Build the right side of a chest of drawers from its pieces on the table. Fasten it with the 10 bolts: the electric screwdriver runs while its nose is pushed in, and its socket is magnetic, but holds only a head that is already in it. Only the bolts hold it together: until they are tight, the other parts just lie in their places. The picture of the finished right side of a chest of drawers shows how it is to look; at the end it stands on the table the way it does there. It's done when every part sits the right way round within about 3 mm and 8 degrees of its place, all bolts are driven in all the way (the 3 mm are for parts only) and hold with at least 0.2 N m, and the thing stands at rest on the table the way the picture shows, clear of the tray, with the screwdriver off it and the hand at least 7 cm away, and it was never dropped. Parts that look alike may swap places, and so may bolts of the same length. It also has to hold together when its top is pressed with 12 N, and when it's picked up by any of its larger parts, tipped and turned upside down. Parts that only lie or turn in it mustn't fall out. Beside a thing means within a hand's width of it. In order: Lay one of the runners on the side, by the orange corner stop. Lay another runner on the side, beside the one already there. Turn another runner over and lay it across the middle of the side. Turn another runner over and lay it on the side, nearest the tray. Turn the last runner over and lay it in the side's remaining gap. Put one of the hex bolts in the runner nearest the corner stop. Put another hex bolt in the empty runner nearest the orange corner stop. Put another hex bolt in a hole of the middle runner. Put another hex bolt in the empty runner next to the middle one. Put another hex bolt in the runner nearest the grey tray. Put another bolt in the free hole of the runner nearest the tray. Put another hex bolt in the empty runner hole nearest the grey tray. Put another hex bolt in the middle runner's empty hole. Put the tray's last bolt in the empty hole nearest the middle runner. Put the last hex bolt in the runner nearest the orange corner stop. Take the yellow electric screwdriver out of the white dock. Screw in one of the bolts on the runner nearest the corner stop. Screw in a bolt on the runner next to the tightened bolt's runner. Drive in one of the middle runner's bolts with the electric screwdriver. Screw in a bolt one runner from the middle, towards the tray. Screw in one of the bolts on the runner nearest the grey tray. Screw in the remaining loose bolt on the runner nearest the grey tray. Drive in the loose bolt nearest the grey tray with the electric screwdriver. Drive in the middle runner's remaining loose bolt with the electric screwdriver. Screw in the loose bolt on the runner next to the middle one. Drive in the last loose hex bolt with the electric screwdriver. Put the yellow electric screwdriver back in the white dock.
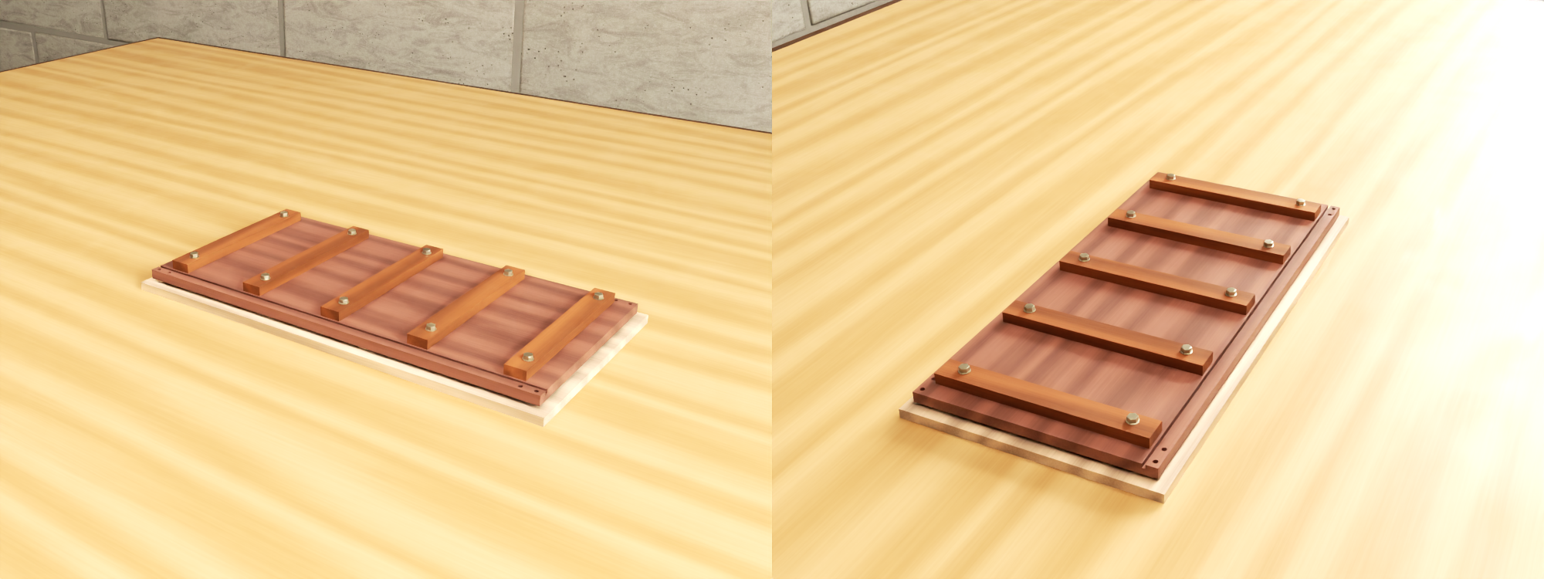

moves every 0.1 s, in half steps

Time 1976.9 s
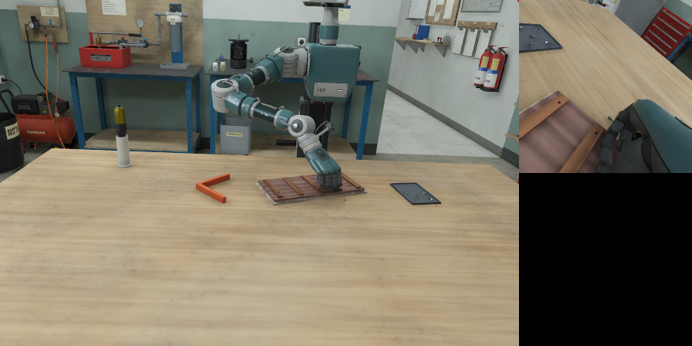C522 R560627531517599503552494415000t517540606i519551608m506544572r490541564l479540558e472569599

Ri500498499m500500497r500500498
Ri500498498m500500497r499501498l500501498
hold
hold
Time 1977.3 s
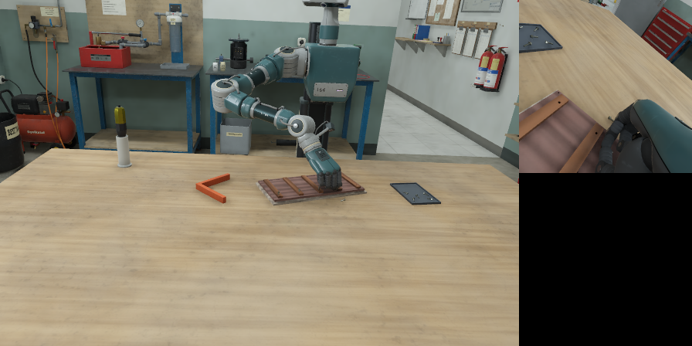C522 R560627532517599503552494415000t517541606i519550607m506544569r490541561l478540555e472569599

Rt500502499r500500499
hold
hold
hold
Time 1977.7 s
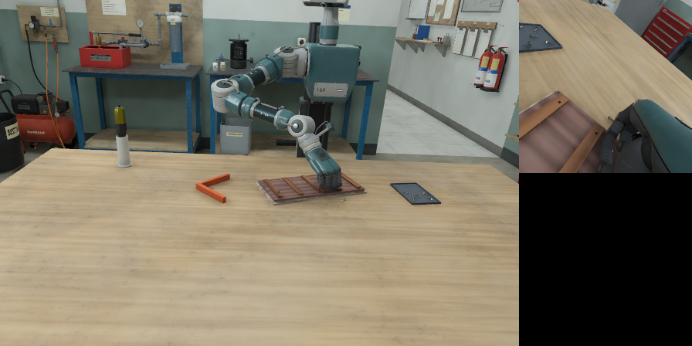C522 R560627532517599503552494415000t517541606i519550607m506544568r490541561l478541555e472569599

hold
Ri500499500
hold
Ri500499500
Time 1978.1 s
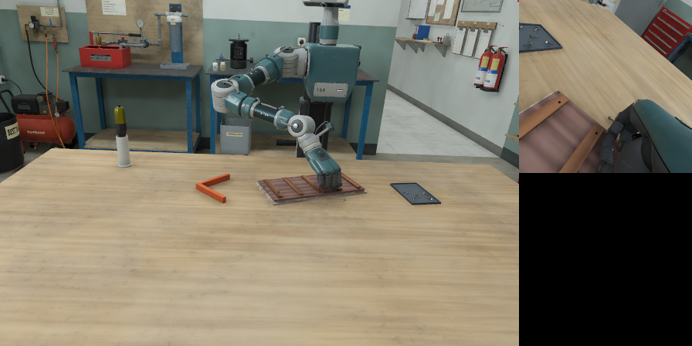C522 R560627532517599503552494415000t517541606i520549607m506544568r490541560l478541555e472569599

hold
hold
hold
hold
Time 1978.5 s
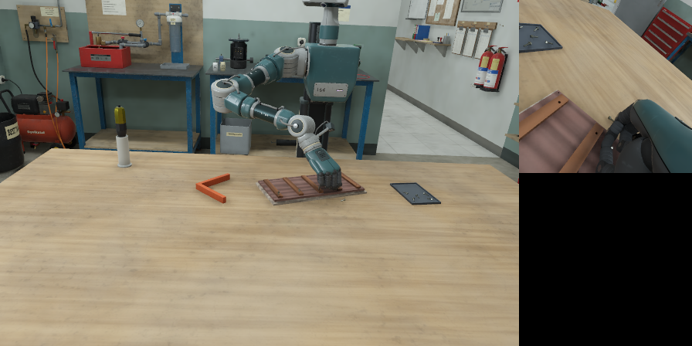C522 R560627532517599503552494415000t517541606i519550607m506544568r490541560l478541555e472569599

hold
hold
hold
hold
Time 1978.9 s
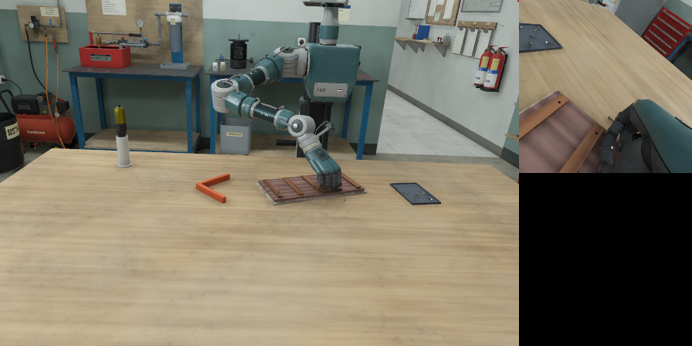C522 R560627532517599503552494415000t517541606i519550607m506544568r490541560l478541555e472569599

hold
hold
hold
hold
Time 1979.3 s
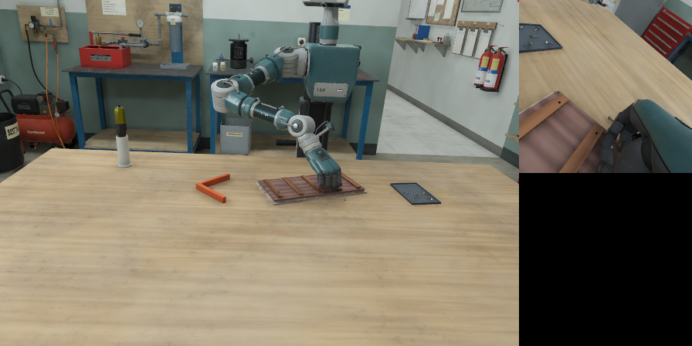C522 R560627532517599503552494415000t517541606i519550607m506544568r490541560l478541555e472569599

hold
hold
hold
hold
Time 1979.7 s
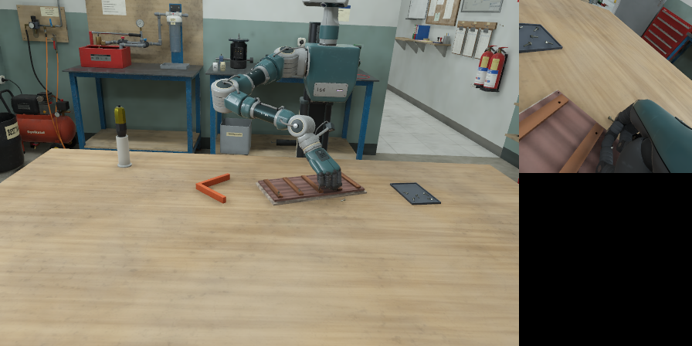C522 R560627532517599503552494415000t517541606i519550607m506544568r490541560l478541555e472569599

hold
hold
hold
hold
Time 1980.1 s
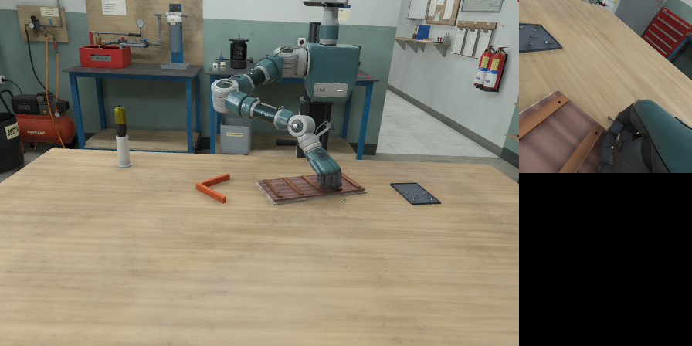C522 R560627532517599503552494415000t517541606i520550607m506544568r490541560l478541555e472569599

hold
hold
hold
hold
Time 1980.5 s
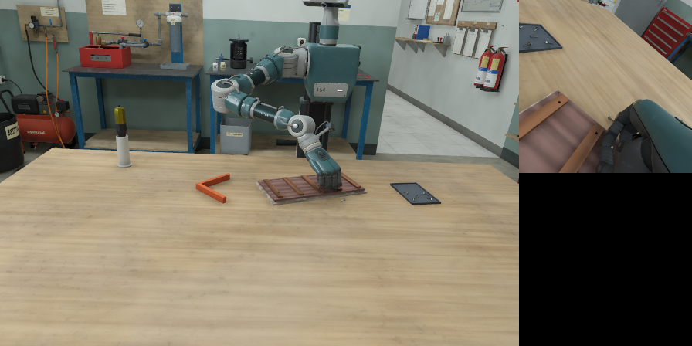C522 R560627532517599503552494415000t517541606i520550607m506544568r490541560l478541555e472569599

hold
hold
hold
hold
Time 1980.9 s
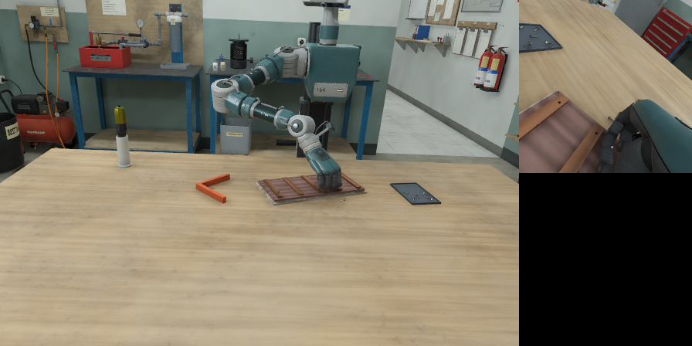C522 R560627532517599503552494415000t517541606i519550607m506544568r490541560l478541555e472569599

hold
hold
hold
hold
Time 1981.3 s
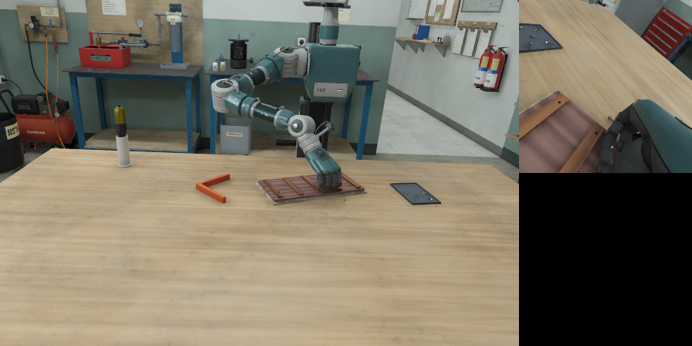C522 R560627532517599503552494415000t517541606i519550607m506544568r490541560l478541555e472569599

hold
R502498502
R502496502r500500501
R502492502t501501500i500499500m500500501l501499501
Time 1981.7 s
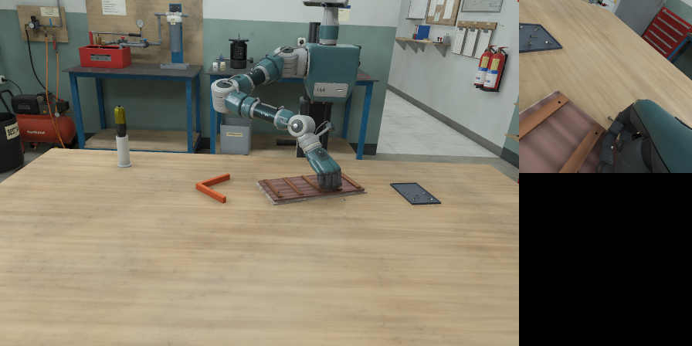C522 R560626532517599503552494415000t517541606i519550607m506544568r490541561l478541555e472569599

R502492502i500500501r500500502
R502494502m500500502
Rl500500501
Rm500500502
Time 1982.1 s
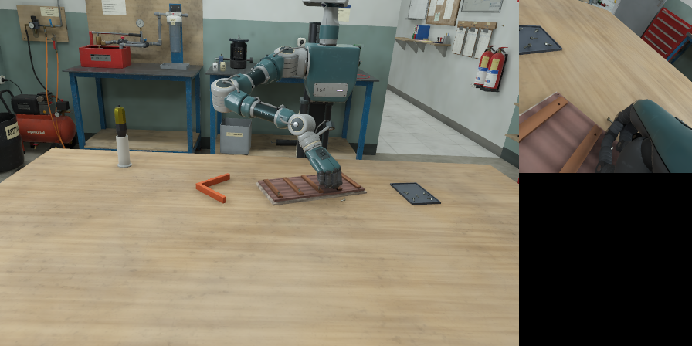C522 R560625532517599503552494415000t517541606i520550608m506544570r490541562l479540556e472568599

Rr500499501l500500501
hold
hold
Rm500500501r500500501l500500501
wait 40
R500498506
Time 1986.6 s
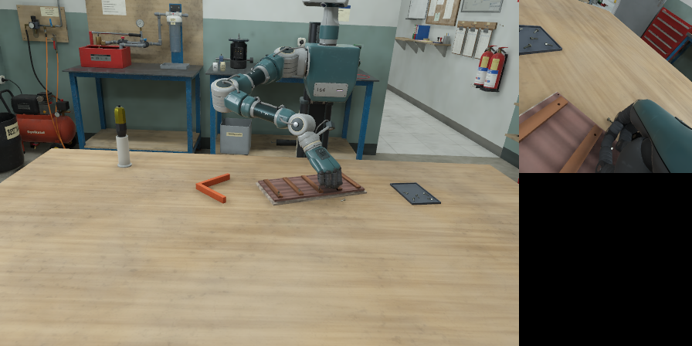C522 R560625532517599503552494415000t517541606i520550608m506544572r490540564l479540558e472568599

R497498512
R493498518
R493498520
R491498521
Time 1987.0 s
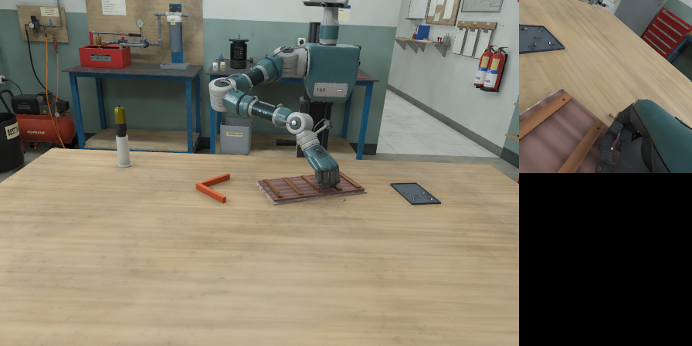C522 R559625534517599503552494415000t517541606i520550608m506544572r490540564l479540558e470568601

R491500523
R490500525500500502500
R490500527
R490500527
